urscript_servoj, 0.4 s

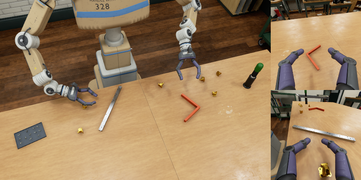R joints 29 46 -63 66 -25 41 114, 399 -215 51, 32 88 -35, 94 -33 2, 31, tips 0 -24 146, 0 24 147. L joints 6 47 -26 116 -7 -41 142, 499 298 187, 87 -16 -47, -18 -98 0, 70, tips 0 44 146, 0 -43 147. Torso joints 553. Base. Camera 1156 -205 1131, -56 17 -81, 29 96 1
servoj([0.5023, 0.8092, -1.1031, 1.1481, -0.4355, 0.7137, 1.9824]) # right
rq_move(193) # right
set_thumb([0.000, -0.024, 0.146]) # right
set_index([0.000, 0.024, 0.147]) # right
servoj([0.1003, 0.8136, -0.4527, 2.0277, -0.1178, -0.7154, 2.4730]) # left
rq_move(114) # left
set_thumb([0.000, 0.044, 0.146]) # left
set_index([0.000, -0.043, 0.147]) # left
set_torso([0.553])
set_base([0.000, 0.000, 0.0000])

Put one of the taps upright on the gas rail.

servoj([0.4893, 0.9237, -1.1430, 1.3858, -0.3208, 0.5053, 1.6831]) # right
set_index([0.000, 0.023, 0.147]) # right
rq_move(113) # left
set_base([0.000, 0.000, -0.0002])
